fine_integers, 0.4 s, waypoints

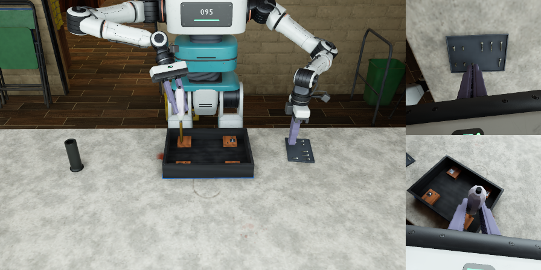R 463 -97 175, 57 29 -76, 45 -89 0, 28. L 464 321 36, 0 -2 -100, 100 -2 0, 2. Base. Camera 1538 -31 781, -83 1 -56, 1 100 0
46290,-9742,17481,-27328,-6537,-9972,2807,46429,32123,3551,22363,21818,-245,187,0,0,0

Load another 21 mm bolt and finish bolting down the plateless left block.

46285,-9793,16324,-27334,-6537,-9963,16,46378,31150,4048,18646,23984,-1606,0,1,0,-2
